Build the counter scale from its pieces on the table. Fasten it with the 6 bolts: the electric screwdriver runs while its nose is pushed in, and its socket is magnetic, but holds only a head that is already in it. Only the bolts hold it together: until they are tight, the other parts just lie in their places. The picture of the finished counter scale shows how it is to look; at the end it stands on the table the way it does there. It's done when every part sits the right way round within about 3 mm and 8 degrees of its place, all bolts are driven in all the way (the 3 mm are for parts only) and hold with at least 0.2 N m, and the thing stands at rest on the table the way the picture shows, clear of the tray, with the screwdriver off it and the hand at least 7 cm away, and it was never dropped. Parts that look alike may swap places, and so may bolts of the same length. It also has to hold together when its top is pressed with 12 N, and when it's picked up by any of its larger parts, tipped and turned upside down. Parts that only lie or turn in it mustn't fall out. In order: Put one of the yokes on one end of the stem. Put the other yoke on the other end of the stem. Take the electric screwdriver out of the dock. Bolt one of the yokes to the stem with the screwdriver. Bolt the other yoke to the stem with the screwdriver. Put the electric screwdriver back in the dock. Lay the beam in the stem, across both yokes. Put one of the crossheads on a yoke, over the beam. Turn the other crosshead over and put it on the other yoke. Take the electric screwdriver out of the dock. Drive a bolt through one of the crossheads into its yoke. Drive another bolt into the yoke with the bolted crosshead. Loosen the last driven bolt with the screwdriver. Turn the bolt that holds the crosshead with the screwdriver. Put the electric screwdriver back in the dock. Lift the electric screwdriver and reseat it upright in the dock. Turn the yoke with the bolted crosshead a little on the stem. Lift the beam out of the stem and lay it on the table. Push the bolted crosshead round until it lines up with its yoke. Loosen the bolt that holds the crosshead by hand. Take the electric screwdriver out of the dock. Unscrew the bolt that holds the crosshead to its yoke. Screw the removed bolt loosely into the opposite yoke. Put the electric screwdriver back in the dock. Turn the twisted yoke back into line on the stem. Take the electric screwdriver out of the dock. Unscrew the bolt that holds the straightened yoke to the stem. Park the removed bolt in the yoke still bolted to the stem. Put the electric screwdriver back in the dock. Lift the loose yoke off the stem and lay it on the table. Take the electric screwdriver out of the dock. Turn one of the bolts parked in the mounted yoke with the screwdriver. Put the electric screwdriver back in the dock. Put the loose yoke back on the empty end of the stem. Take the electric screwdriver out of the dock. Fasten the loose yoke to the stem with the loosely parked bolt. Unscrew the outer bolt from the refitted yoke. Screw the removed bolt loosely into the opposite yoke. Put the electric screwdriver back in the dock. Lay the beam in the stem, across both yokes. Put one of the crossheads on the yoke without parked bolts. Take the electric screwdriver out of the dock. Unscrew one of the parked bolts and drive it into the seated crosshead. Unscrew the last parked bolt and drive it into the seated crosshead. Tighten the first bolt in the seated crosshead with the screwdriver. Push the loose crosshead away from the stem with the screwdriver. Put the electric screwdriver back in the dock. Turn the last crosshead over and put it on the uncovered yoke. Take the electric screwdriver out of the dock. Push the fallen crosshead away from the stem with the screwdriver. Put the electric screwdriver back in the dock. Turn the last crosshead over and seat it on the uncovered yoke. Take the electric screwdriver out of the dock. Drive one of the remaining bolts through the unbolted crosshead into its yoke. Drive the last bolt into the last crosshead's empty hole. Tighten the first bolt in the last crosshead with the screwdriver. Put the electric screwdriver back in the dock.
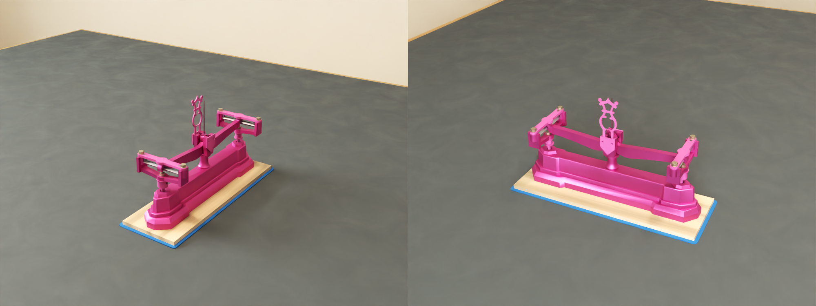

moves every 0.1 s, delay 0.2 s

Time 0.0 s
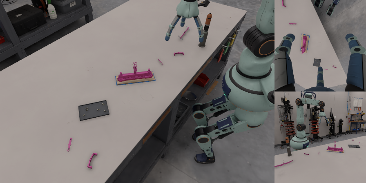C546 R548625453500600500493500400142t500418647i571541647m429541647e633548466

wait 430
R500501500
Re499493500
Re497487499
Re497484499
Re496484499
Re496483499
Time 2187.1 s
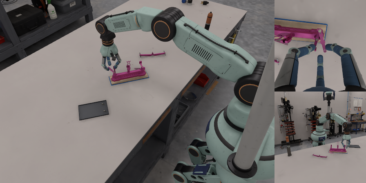C546 R459692477500600500401500512032t500476647i521512647m480512646e527603430

hold
hold
Ri499499499
hold
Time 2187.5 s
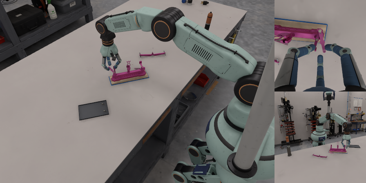C546 R460692477500600500401500512031t500476647i520512647m480512646e527603430

hold
Rt500501500
hold
hold
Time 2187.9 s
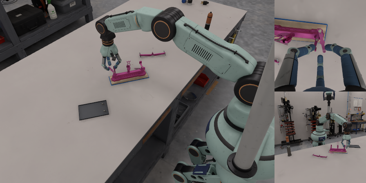C546 R460692477500600500401500512031t500476647i520512646m480512646e527603430

Ri499500500
hold
hold
Ri500499500
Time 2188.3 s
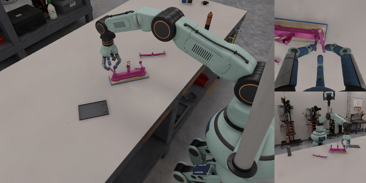C546 R460692477500600500401500512031t500476647i520512646m480512646e527603430

hold
hold
hold
hold
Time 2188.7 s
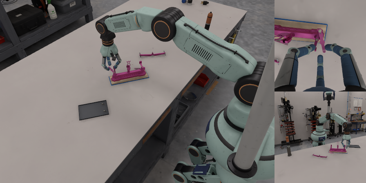C546 R460692477500600500401500512031t500476647i520512646m480512646e527603430

Ri500501500
hold
hold
hold
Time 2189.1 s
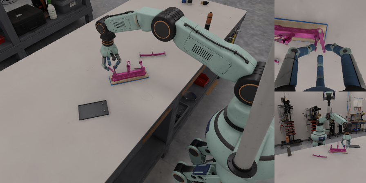C546 R460692477500600500401500512031t500476647i520512646m480512646e527603430

Rt500500499
hold
hold
hold
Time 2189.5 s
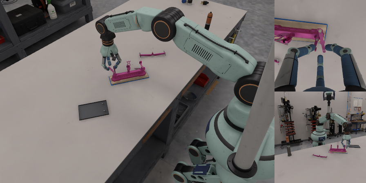C546 R460692477500600500401500512032t500476646i520512646m480512646e527603430

hold
Rt500501500
hold
Rt500501501
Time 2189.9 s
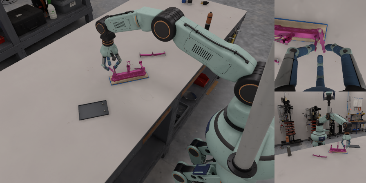C546 R460692477500600500401500512032t500476646i520512646m480512646e527603430

hold
hold
hold
hold
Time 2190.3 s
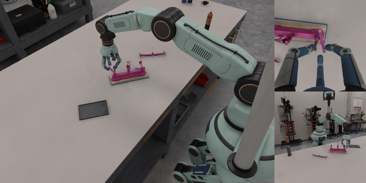C546 R460692477500600500401500512031t500476647i520512646m480512646e527603430

hold
hold
Rt500500499
hold
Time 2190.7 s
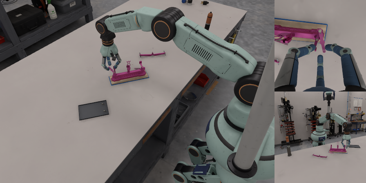C546 R460692477500600500401500512031t500476647i520512646m480512646e527603430

hold
hold
hold
hold
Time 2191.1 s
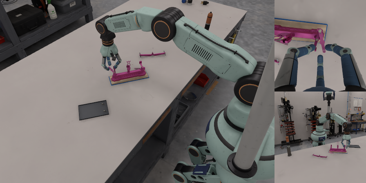C546 R460692477500600500401500512032t500476646i520512646m480512646e527603430

Rt500500501
hold
hold
hold
